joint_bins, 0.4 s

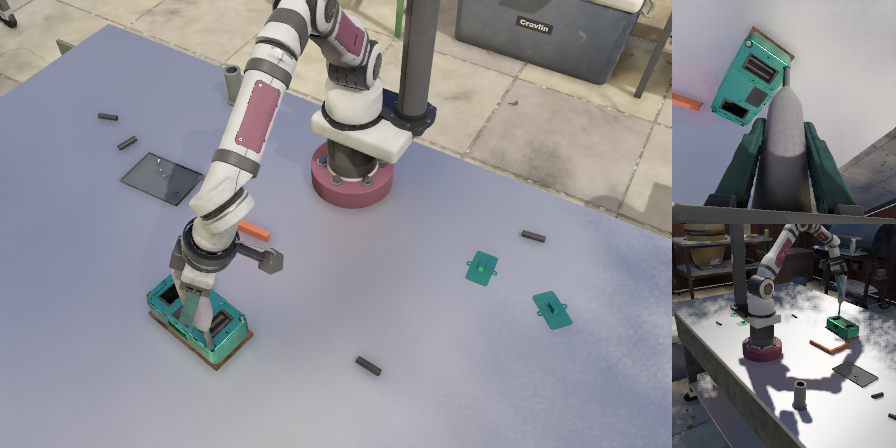R joints -11 36 81 -42 72 69, 484 14 186, 12 -31 -94, 93 37 0, 37. Camera 783 442 936, -54 -34 -77, -52 86 -1

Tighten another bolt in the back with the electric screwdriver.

128 128 129 128 127 129 87
